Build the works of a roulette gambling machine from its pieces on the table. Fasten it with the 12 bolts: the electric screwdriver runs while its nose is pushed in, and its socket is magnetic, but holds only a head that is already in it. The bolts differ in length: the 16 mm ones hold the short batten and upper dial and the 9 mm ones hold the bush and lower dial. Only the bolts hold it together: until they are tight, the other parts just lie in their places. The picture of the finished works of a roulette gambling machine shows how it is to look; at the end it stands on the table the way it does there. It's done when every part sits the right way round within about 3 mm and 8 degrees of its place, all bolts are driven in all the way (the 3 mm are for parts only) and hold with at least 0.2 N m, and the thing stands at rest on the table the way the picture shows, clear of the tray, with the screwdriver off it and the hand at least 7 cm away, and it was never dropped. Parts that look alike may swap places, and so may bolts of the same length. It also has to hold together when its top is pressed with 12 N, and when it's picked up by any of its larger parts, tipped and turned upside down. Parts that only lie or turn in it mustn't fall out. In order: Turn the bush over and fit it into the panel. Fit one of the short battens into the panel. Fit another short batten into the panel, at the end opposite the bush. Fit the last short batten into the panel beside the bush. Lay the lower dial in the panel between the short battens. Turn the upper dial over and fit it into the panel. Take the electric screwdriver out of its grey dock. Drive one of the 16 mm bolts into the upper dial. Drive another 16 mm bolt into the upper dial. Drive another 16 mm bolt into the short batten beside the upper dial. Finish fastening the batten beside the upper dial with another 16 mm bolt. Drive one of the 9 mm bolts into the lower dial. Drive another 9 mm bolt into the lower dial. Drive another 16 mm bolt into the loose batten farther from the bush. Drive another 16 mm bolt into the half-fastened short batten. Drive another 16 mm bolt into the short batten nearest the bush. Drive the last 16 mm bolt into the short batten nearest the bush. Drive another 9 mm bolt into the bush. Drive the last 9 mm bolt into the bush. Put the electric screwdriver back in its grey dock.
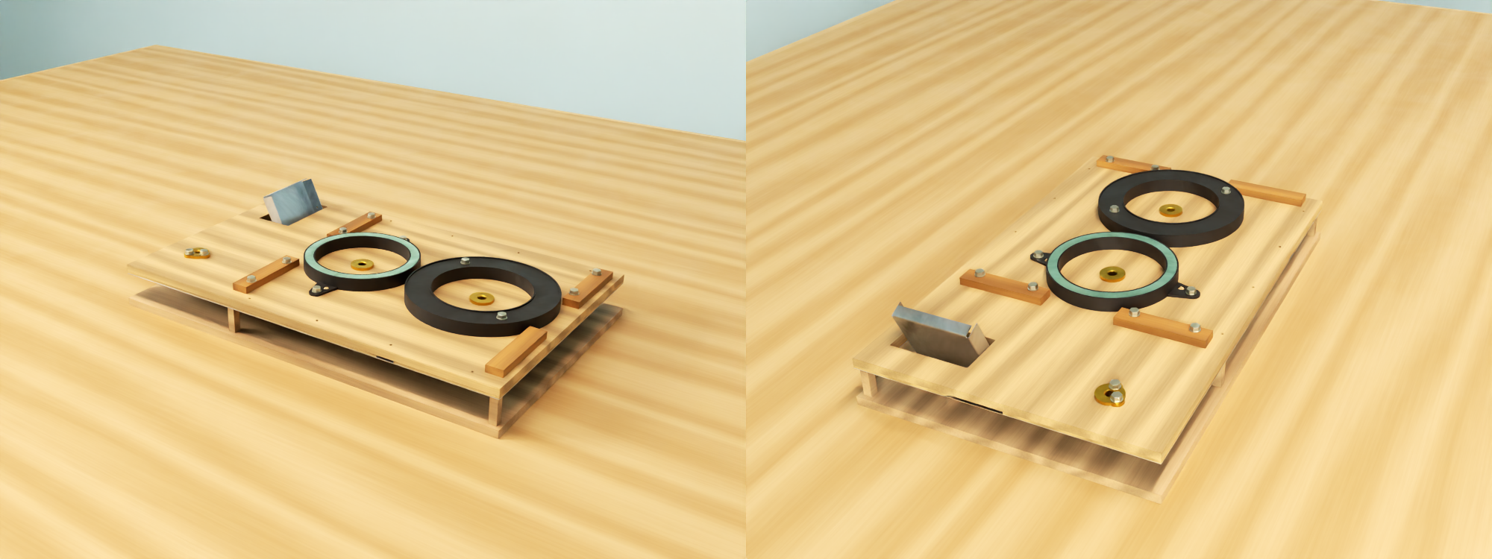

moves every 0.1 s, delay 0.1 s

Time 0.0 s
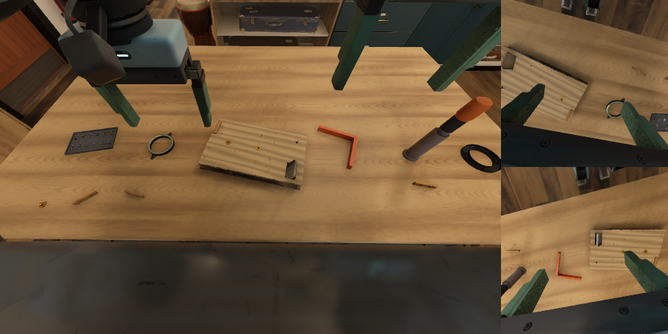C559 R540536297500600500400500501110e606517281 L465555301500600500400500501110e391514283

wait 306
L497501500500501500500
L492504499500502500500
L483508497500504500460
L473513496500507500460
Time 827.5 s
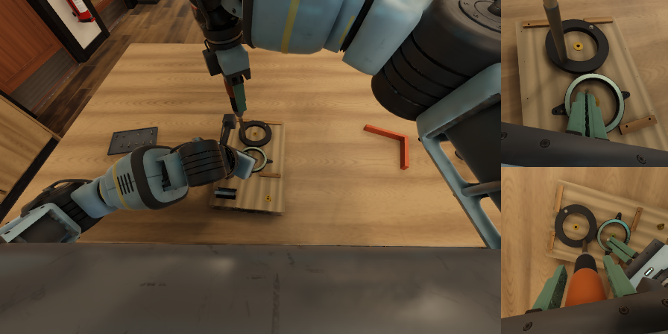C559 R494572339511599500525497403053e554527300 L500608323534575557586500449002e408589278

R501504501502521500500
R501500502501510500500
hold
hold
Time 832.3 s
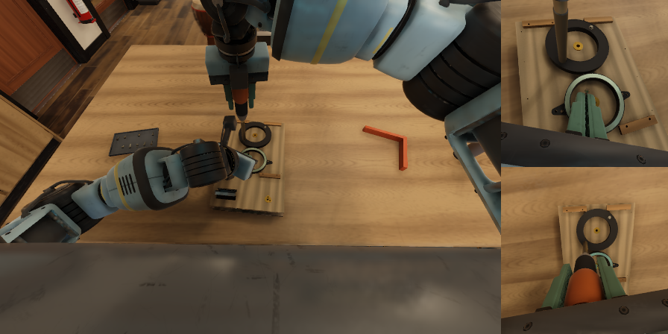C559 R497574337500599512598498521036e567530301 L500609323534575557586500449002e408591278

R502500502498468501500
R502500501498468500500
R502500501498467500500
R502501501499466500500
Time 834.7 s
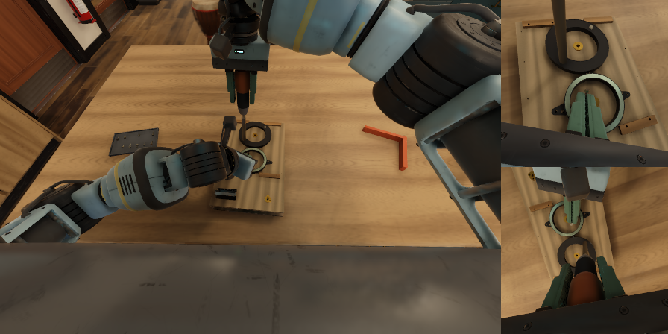C559 R496574341501599488400501497037e556533301 L500609323534575557586500449002e408591279

R496501502502474502500
R496501502502476502500
R496501501501477502500
R496500501500477502500
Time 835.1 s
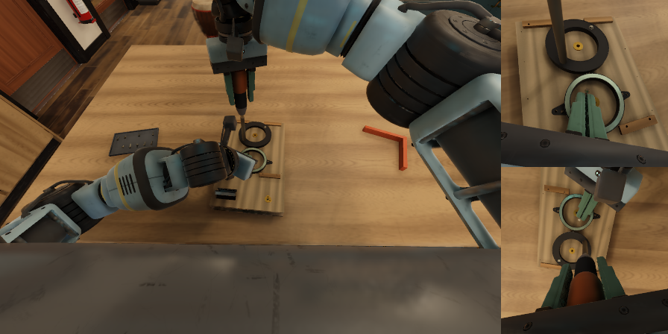C559 R496574341504599490406500465037e554532300 L500609323534575557586500449002e408591279

R496500501501478502500
R497500501501481502500
R498500501500489502500
hold
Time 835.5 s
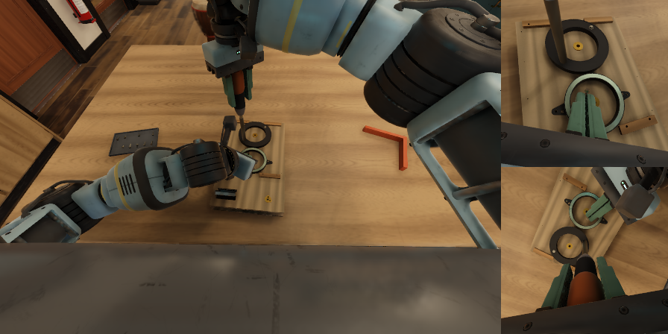C559 R496574340506599492419500441037e553532300 L500609323534575557586500449002e408591279

hold
hold
hold
hold
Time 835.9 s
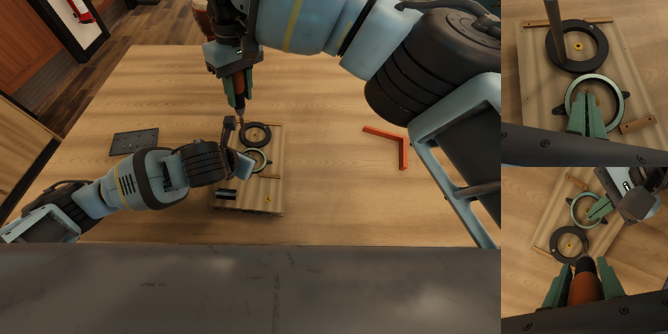C559 R495574341506600492419500441037e554532300 L500609323534575557586500449002e408591279

R498501502
R498501501499500501500
hold
hold
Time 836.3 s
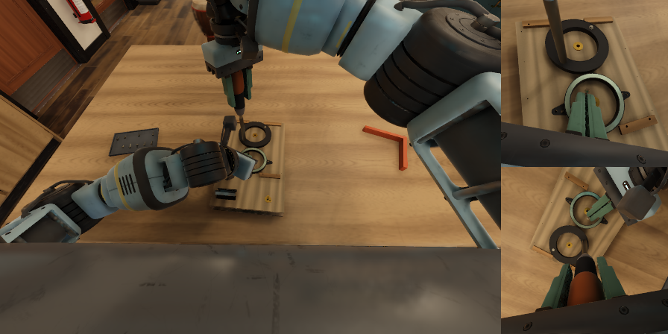C559 R495574341506599492419500441036e553532300 L500609323534575557586500449002e408591279

hold
hold
hold
hold
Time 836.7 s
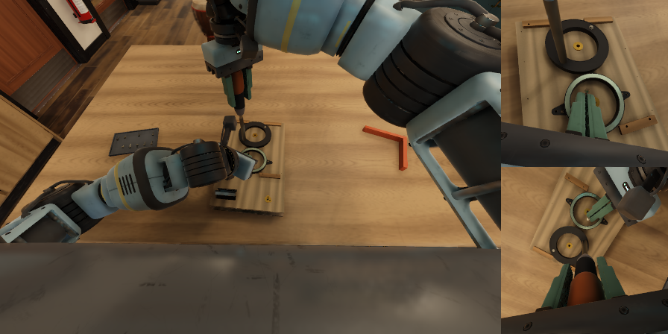C559 R495574340507599491419500441036e553531300 L500609323534575557586500449002e408591279

hold
hold
hold
hold
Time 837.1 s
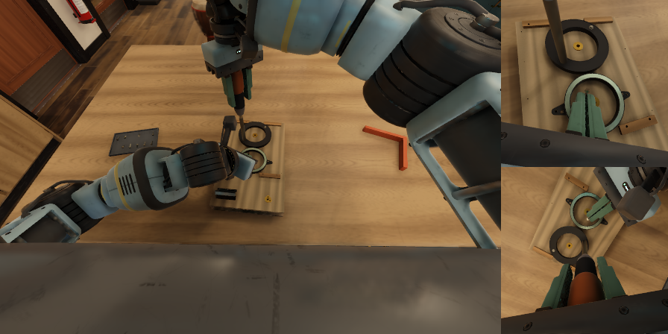C559 R495574341506599492419500441037e553531300 L500609323534575557586500449002e408591279

hold
hold
hold
hold
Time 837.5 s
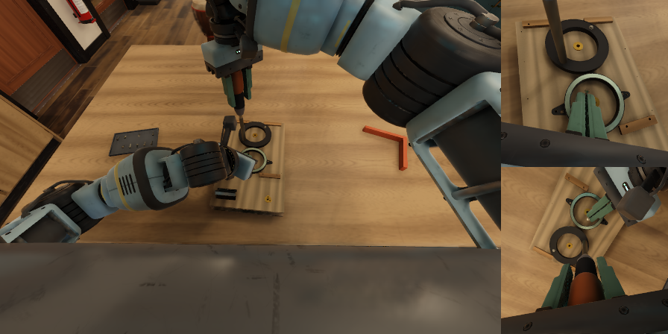C559 R495574340507599492419500441037e553531300 L500609323534575557586500449002e408591279

hold
hold
hold
hold
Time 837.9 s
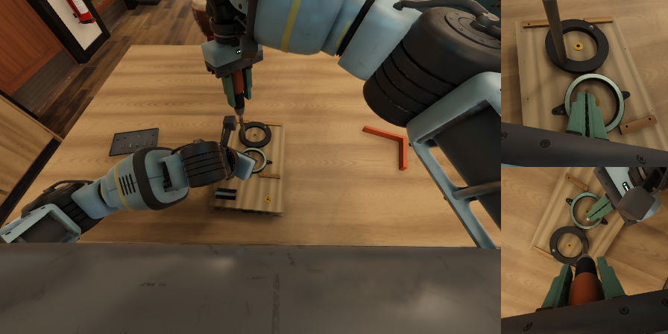C559 R495574340507599492419500441036e553531300 L500609323534575557586500449002e408591279

hold
hold
hold
hold
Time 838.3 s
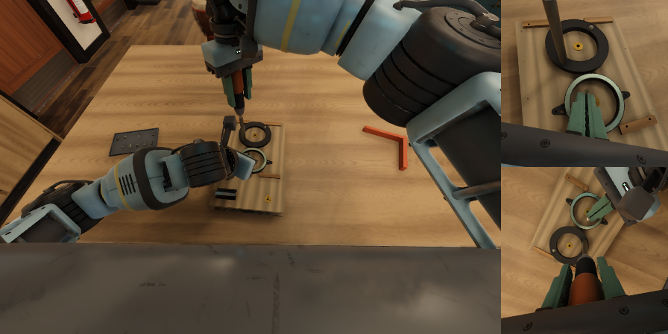C559 R495574341506599492419500441036e553531300 L500609323534575557586500449002e408591279

hold
hold
hold
hold
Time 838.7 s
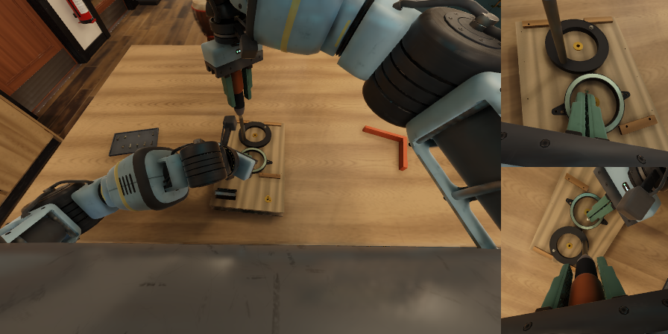C559 R495573340507599492419500441037e553531300 L500609323534575557586500449002e408591279

R498503502
R498502502
hold
hold
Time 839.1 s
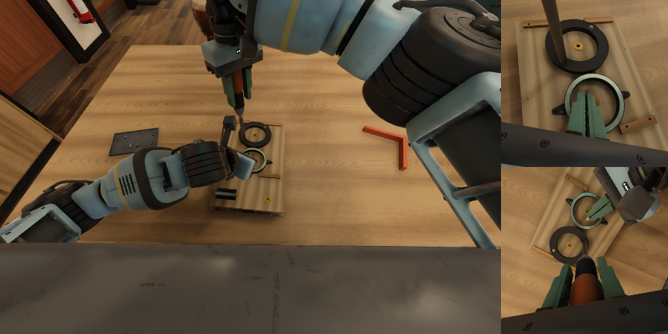C559 R495573341506599492419500441037e553531300 L500609323534575557586500449002e408591279

hold
hold
hold
hold
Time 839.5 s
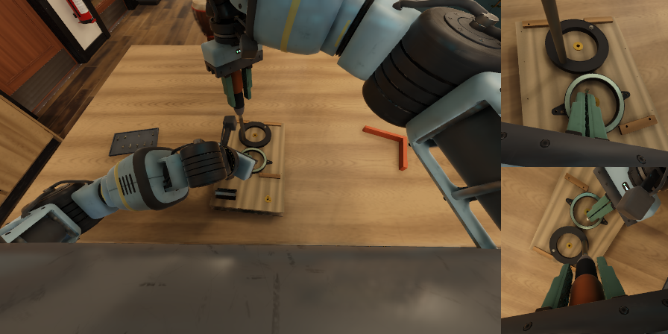C559 R495573341507599491419500441037e553531300 L500609323534575557586500449002e408591279

hold
R499503502
R499502502
R499503502500500502515
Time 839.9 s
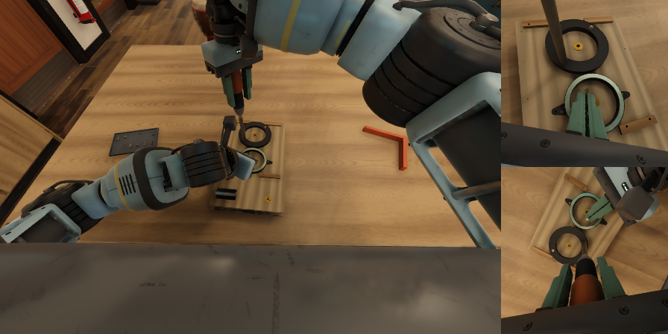C559 R495573340506599491419500441037e553531300 L500609323534575557586500449002e408591279

hold
hold
hold
R500500501501504500500
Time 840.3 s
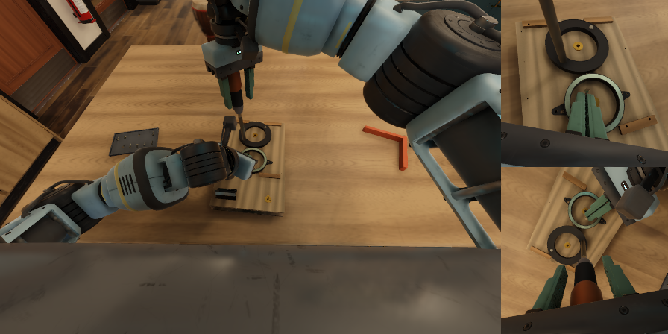C559 R495574340505600491419499441052e554532300 L500609323534575557586500449002e408591279

R499501501501514498500
R498501501502523497500
R498501500502529497500
R498501500502531496500
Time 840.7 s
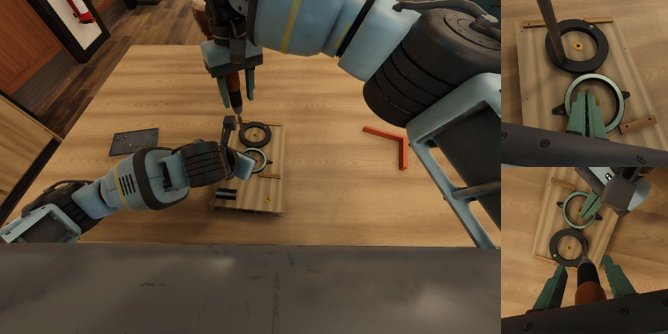C559 R494574340506600493405503469052e553532300 L500609323534575557586500449002e408591279

R497502501502533496500
R496502502503536496500
R496501502503538496500
R496501503503540495500
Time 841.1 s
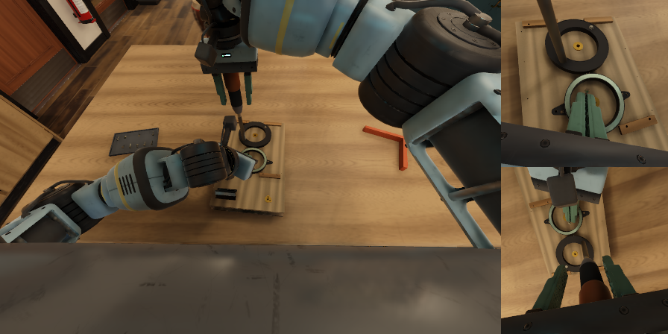C559 R493574340508599493403509522052e550531300 L500609323534575557586500449002e408591279

R496501503503541495500
R497501504504543495500
R498501504504545495500
R498501504504546495500
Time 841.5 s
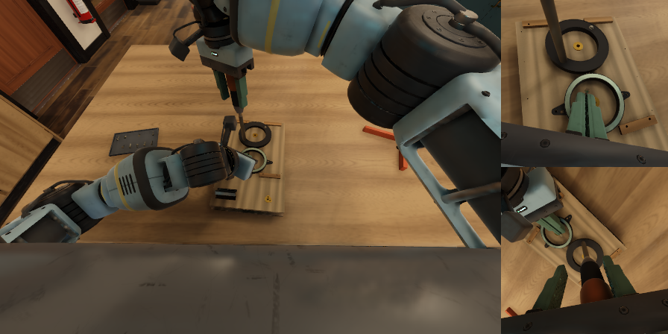C559 R492574341511599492437513577052e546531299 L500609323534575557586500449002e408591279

R498501505504547495500
R498502505504548494500
R500502506504549494500
R500501506503544495500
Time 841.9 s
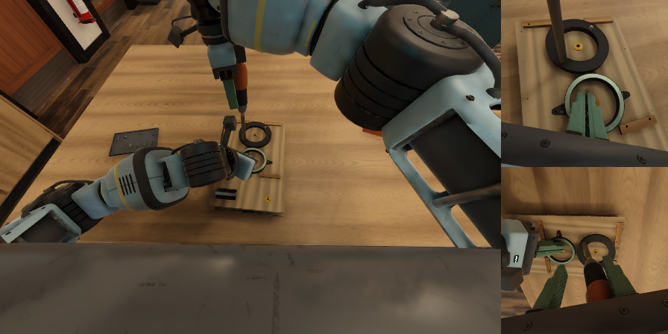C559 R491575343512599489507510599052e541530297 L500609323534575557586500449002e408591279

R500501504502525497500
hold
hold
hold
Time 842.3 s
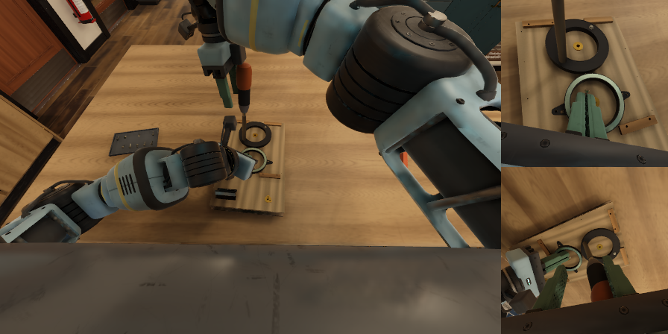C559 R491575344513599489529507596052e539530297 L500609323534575557586500449002e408591279

hold
hold
hold
hold
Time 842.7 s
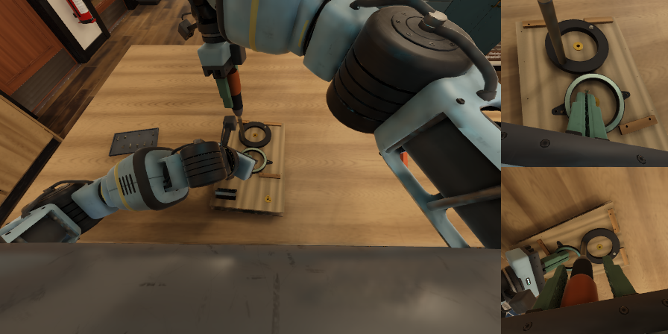C559 R491575344513599489528507596052e539530297 L500609323534575557586500449002e408591279

hold
hold
hold
hold
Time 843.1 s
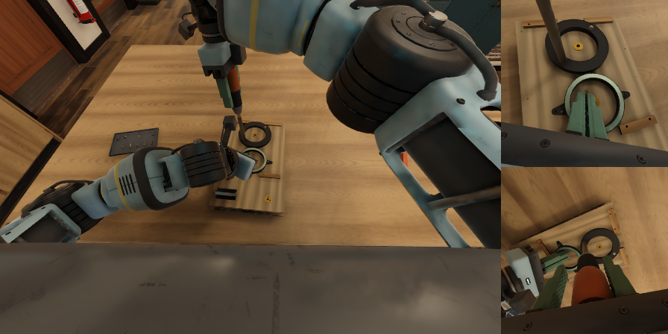C559 R491575344513599489528507596052e539530297 L500609323534575557586500449002e408591279

hold
hold
hold
hold
